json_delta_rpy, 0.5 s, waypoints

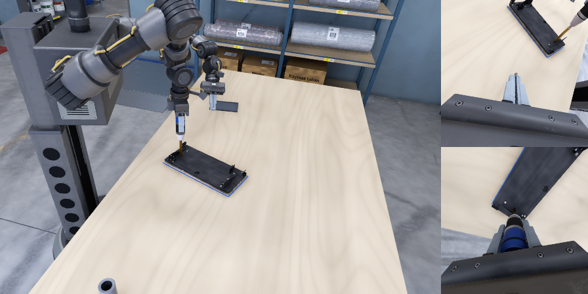R 378 -97 923, 0 0 -100, 17 -99 0, 35. L 524 171 853, 0 -73 -69, -99 -10 11, 2. Base. Camera 402 -1123 1575, 11 80 -59, 99 -9 6

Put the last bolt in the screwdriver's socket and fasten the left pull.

{"right": {"position": {"x": 0.1, "y": 0.1, "z": -3.2}, "rotation": {"roll": 0.1, "pitch": 0.0, "yaw": 0.0}, "grip": 0.23}, "left": {"position": {"x": -36.7, "y": -112.6, "z": 9.7}, "rotation": {"roll": -25.7, "pitch": -6.9, "yaw": -1.9}, "grip": 0.00}}
